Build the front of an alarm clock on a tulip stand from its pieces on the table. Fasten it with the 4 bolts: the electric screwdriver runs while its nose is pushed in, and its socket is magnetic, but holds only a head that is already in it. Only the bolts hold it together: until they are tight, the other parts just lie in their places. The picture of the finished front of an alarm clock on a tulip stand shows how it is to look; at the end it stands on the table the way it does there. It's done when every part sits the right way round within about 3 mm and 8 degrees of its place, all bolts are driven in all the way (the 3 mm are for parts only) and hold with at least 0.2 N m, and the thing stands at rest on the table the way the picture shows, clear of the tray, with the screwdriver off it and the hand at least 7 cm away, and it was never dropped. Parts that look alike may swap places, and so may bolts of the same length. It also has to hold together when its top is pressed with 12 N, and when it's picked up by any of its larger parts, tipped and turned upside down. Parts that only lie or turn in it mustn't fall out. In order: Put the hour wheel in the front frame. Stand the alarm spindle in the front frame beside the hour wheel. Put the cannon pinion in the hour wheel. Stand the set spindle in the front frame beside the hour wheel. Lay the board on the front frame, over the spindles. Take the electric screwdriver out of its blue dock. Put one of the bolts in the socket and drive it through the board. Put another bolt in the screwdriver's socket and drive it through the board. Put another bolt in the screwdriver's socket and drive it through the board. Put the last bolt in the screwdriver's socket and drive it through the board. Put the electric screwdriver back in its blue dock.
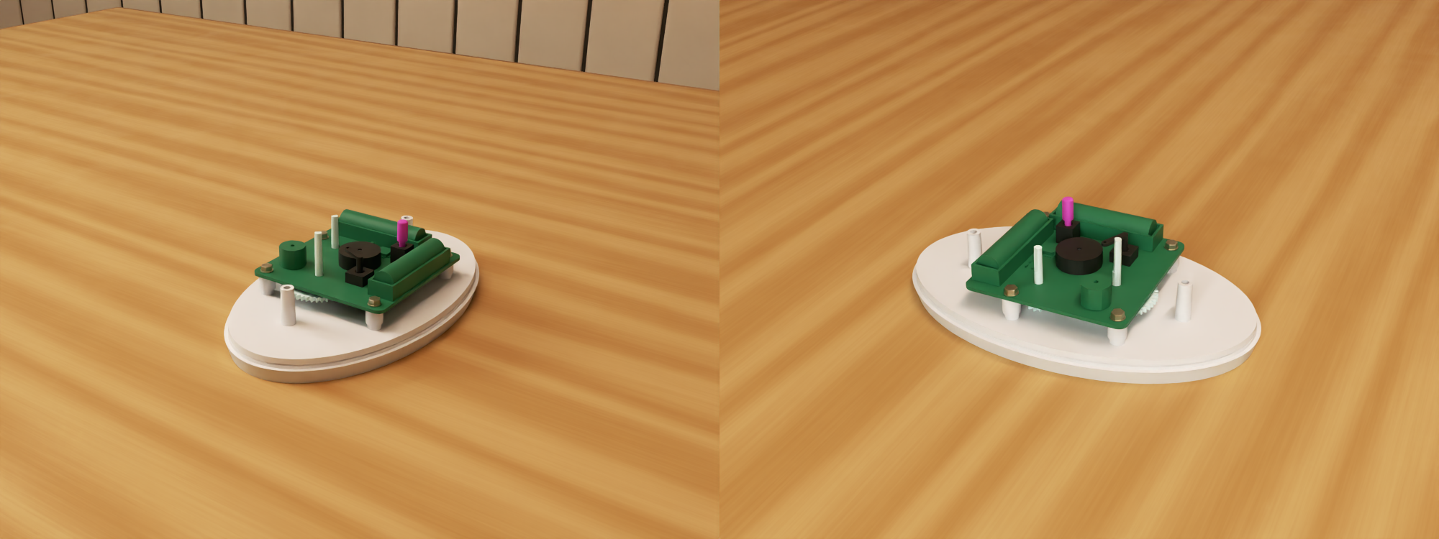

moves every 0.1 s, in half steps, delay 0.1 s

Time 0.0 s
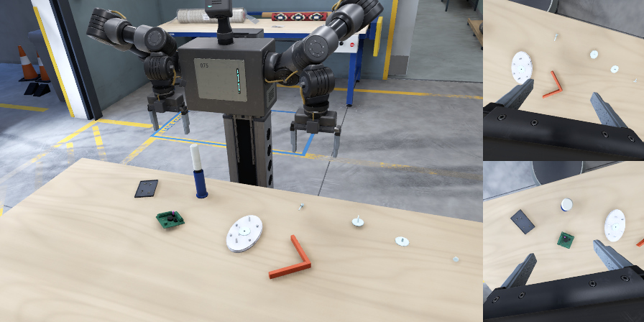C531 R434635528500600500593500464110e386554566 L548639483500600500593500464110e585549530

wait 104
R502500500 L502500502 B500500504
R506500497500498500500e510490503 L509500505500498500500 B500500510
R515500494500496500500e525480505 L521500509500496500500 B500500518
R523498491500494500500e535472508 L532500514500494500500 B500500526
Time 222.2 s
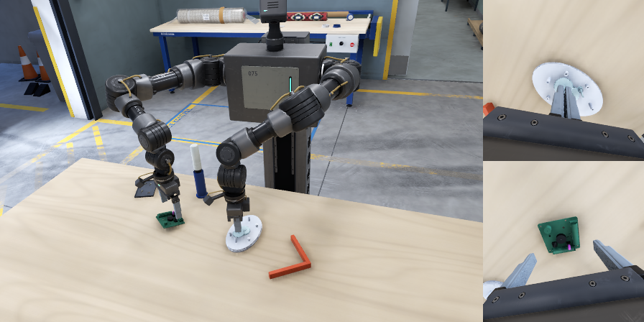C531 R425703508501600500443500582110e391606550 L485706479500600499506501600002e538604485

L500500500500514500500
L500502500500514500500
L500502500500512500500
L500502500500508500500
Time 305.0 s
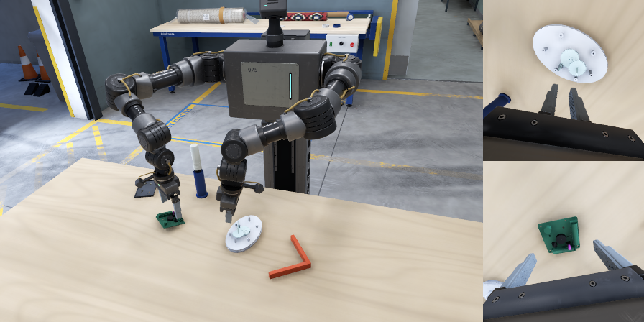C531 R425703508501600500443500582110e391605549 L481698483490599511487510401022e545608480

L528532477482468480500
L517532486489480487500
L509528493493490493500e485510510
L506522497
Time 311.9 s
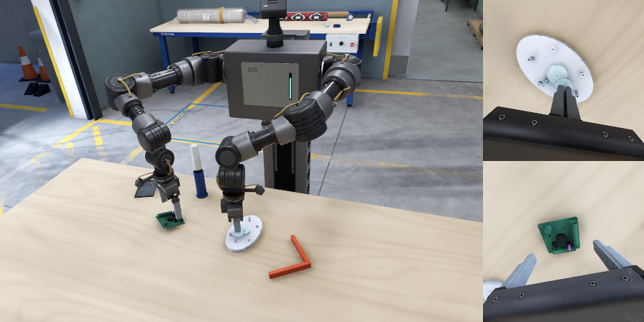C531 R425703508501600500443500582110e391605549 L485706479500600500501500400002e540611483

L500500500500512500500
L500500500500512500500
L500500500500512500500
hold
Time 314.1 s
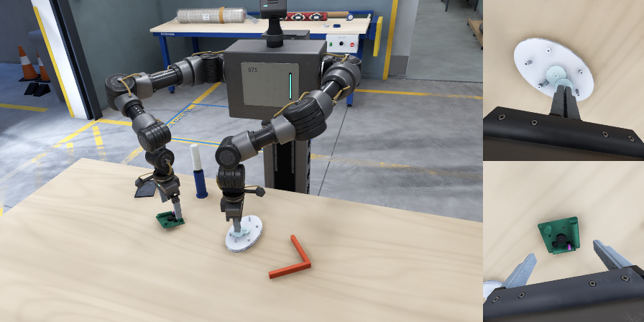C531 R425703508501600500443500582110e391605549 L485706479500600500491500400002e540611483

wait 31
L502498500
hold
L502496500
L500496500
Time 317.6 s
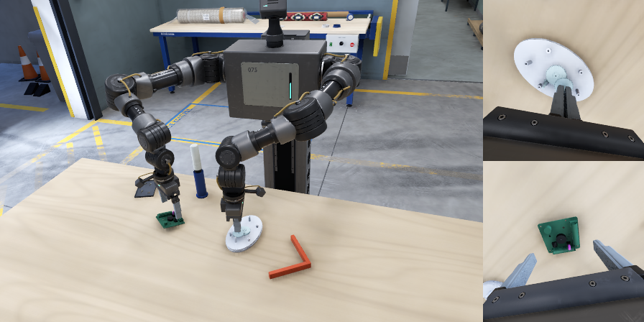C531 R425703508501600500443500582110e391605549 L485706479500600500491500400002e540610483

L500496500
hold
hold
hold
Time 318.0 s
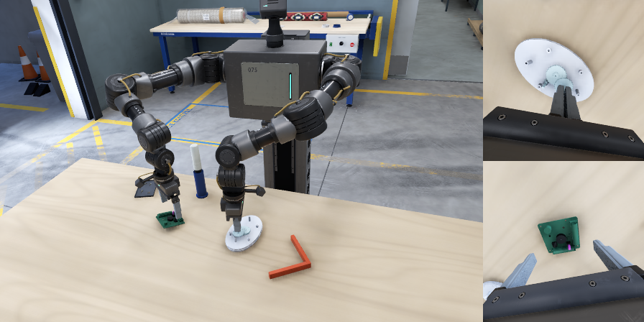C531 R425703508501600500443500582110e391605549 L485706479500600500491500400002e540610483

hold
hold
hold
hold
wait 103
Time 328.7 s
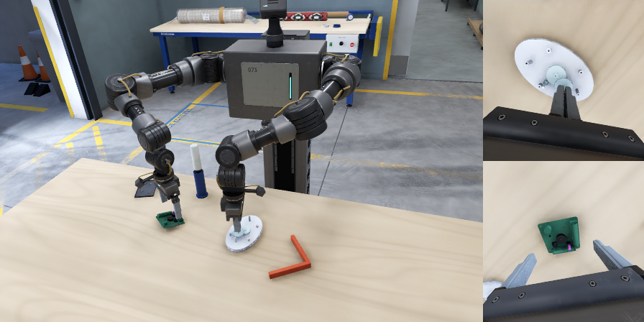C531 R425703508501600500443500582110e391605549 L485706479500600500491500400002e540610483

hold
hold
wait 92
L500500500500496500500
L500500500500488500500
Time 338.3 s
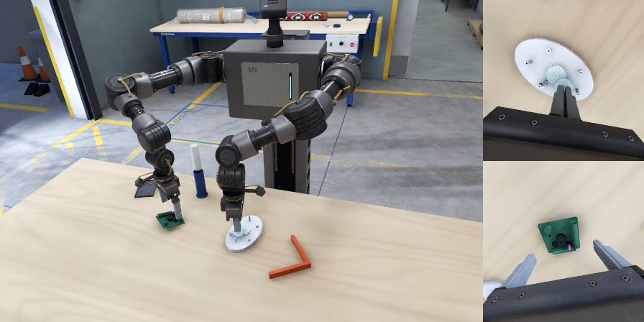C531 R425703508501600500443500582110e391605549 L485706479500600500492500400002e540610483

L500500500500482500500
L500500500500480500500
L500498500500480500500
L500498500500480500500
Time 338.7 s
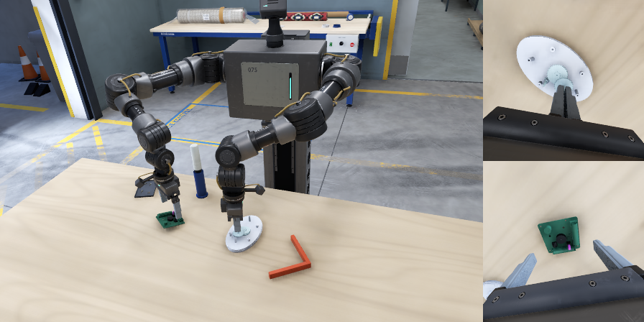C531 R425703508501600500443500582110e391605549 L485706479500600500504500400002e541611483

L500500500500484500500
L502500500500490500500
L500500500500494500500
hold
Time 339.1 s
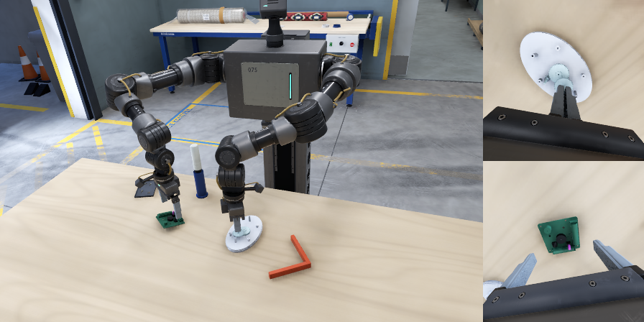C531 R425703508501600500443500582110e391605549 L485705479500600500514500401002e541612483

hold
hold
hold
hold
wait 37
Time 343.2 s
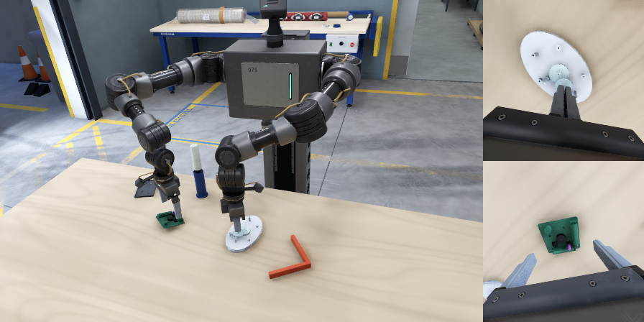C531 R425703508501600500443500582110e391605549 L485706479500600500515500401002e541612483

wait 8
R508490497500496500500 L502490500
R517478494500492500460 L504476500
R537466486500484500460 L514466499
R558462478500476500460 L528464497e527462485
R578466472500468500460 L548468495e542452480
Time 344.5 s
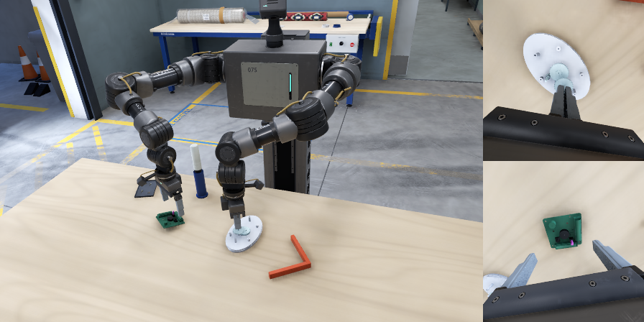C531 R430698506501600500436500577093e395601545 L487701479500600500515500401002e544607481

R589472469500462500462 L570476495
R595480466500458500500 L586482493
R599488466500456500500e576486438 L594488494e587482469
R601496463500456500500 L598490494
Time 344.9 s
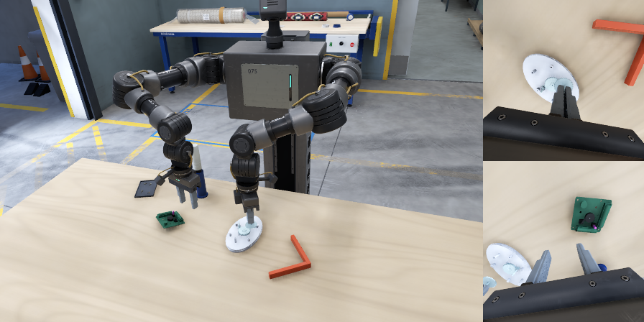C531 R448693499501600500418500557048e408598533 L501696477500600500515500401002e559601475

R599504464500456500500 L598492494
R597512466500458500500 L598494492
R597516464500458500500 L598490492
R593524466500458500500 L596490494e592484495
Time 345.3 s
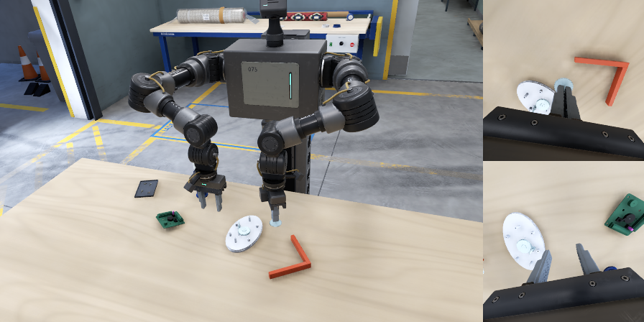C531 R469694492500600501404500529048e427599522 L521694476500600500515500401002e579599471

R591532468498460500500e591518464 L594490492
R578538472498466498500 L582490494
R560538476498474498500 L568492495
R537542486500482500500 L548498499
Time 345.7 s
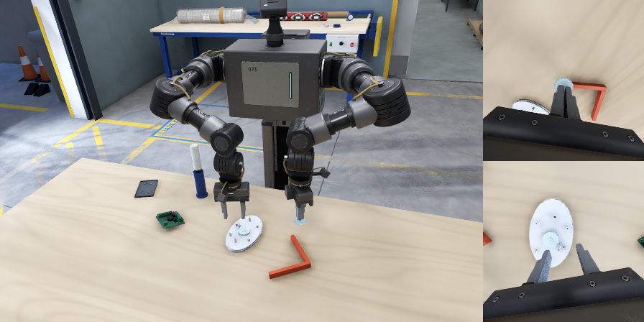C531 R486701485500600501400500502048e443604516 L540692475500600500515500401002e596596471

R519536492 L528496499
R506526495498496500500 L512498499
R500516500
R498506500
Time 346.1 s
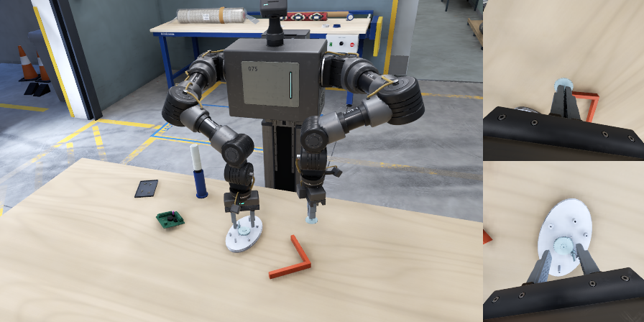C531 R490708483500600501400500495048e448608515 L545692474500600500515500401002e600596472

hold
hold
hold
hold
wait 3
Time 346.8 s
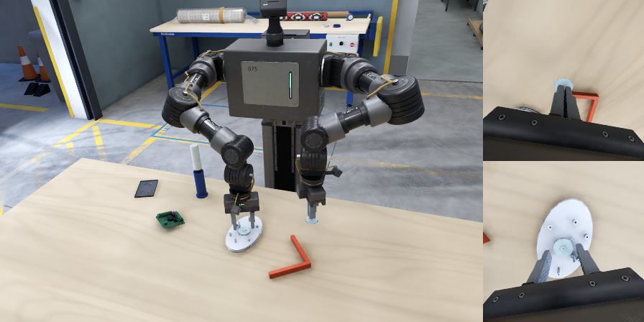C531 R490708484500600500400500495048e447608515 L545692474500600500515500401002e600596472

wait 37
R500502500
R502506500
R502510500
R500512500
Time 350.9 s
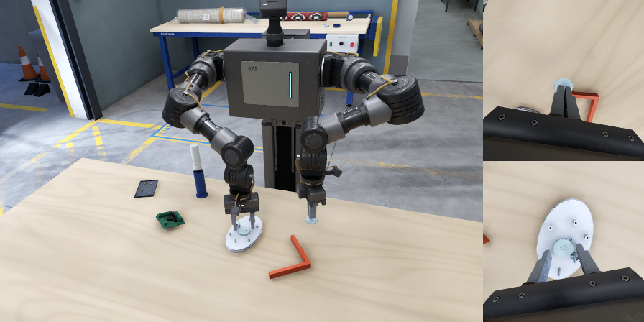C531 R490709483500600500400500496048e448609515 L545692474500600500515500401002e599596472

R500510500
R500508500
R500506500
hold
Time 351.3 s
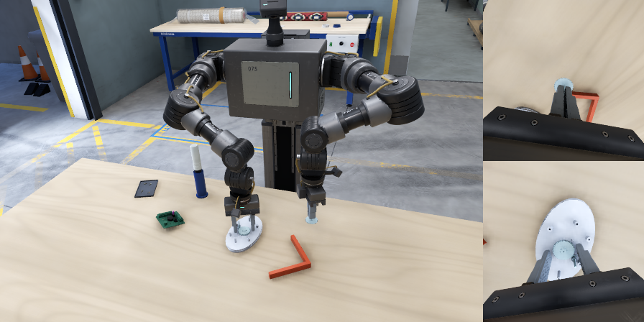C531 R490711483500600500400500495048e448611515 L545692474500600500515500401002e599596472

hold
hold
hold
hold
hold
hold
hold
hold
hold
hold
hold
hold
hold
R500500500
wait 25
R500500500500500500460
R500500500500500500460
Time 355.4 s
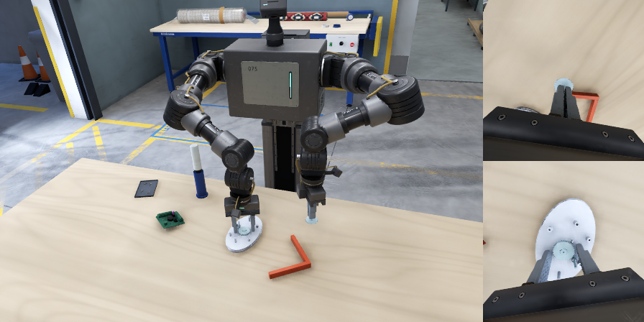C531 R490711483500600500400500496047e448611515 L545692474500600500515500401002e599596472

R500500500500500500460
R500500500500500500490
R500500500500500500490
R500500500500496500490
R500500500500494500500
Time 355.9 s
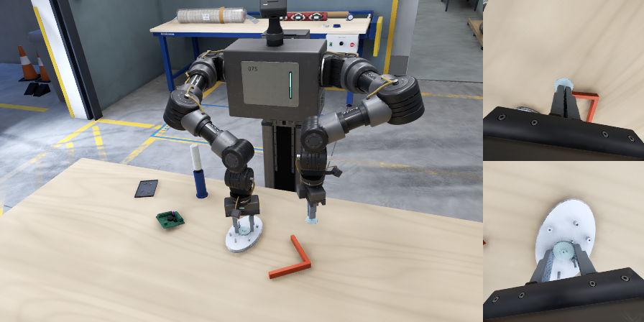C531 R490711483500600500400500495041e448611515 L545692474500600500515500401002e599596472

R500500500500492500500
R500500502500494500500
hold
hold
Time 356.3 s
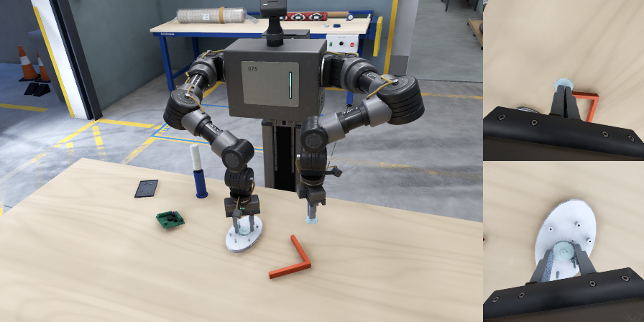C531 R490712483500600500400500491041e448610515 L545692474500600500515500401002e599596472

hold
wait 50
R500500500500498500500
R500500500500496500500
hold
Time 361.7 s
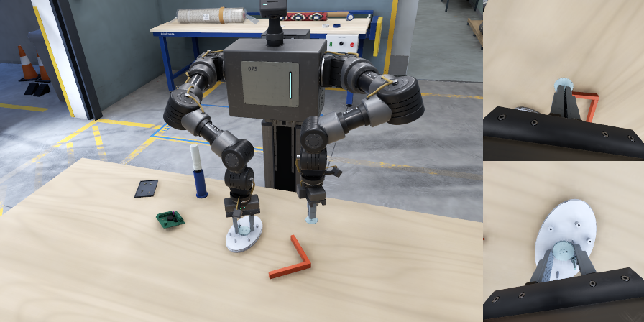C531 R490712483500600500401500489041e448610515 L545692474500600500515500401002e599596472

R500500500500500500514
R500500500500500500507
hold
hold
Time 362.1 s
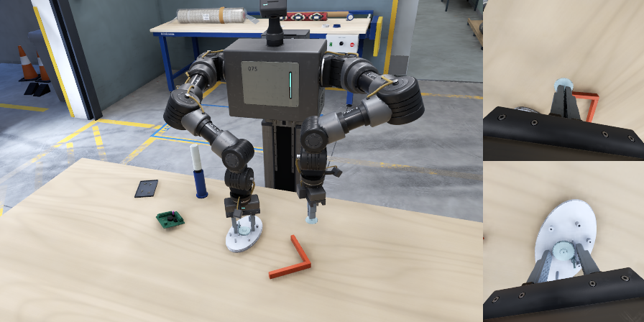C531 R490712483500600500401500489048e449610515 L545692474500600500515500401002e599596472

hold
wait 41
R498490500 L486500501
R498476500 L462502504500502500500
R494462503500502500500 L438506504500504500500
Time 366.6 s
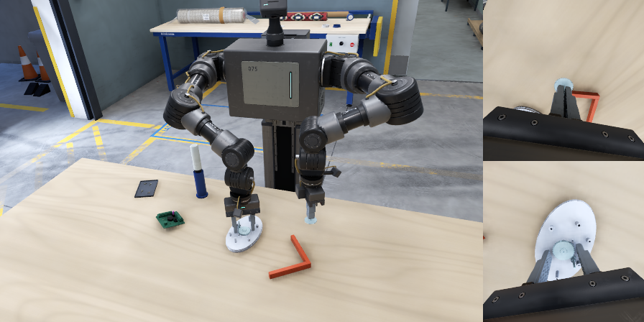C531 R490709483500600500401500489048e448609515 L542692474500600500514500401002e596597471

R487454507502506500500 L424506506500504500500
R469456511500514500540 L426506508500504500500
R450468519500524500540 L440504506498504500500
R430480525500532500540 L442504504498504502500
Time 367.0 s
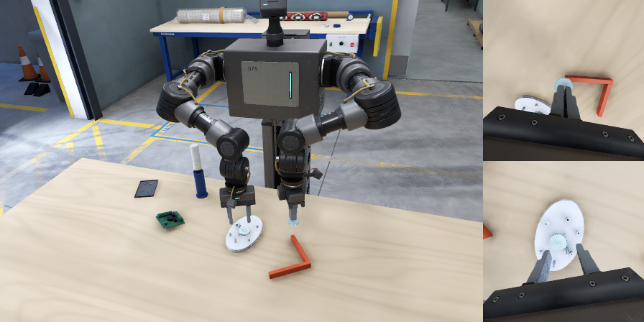C531 R484701486500600500400500499059e440603517 L528694476500600500511500401002e582599471

R419488531502538500540 L432504503500504502500e434502507
R409494534502542500537 L416506505500506500500
R405498536500544500500 L404508508500506500500
R403500538500546500500 L396510509498506500500
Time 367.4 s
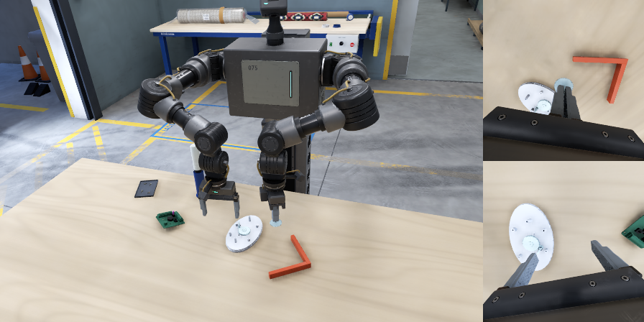C531 R466699492500600500404500528110e422603524 L511695477500600501508501400002e566600473

R405498538500546500500 L394510507498506500500
R405496536500546500500e421494552 L400512506498506500500
R407496534500544500500 L414518507500506500500
R405496534500544500500 L436524505
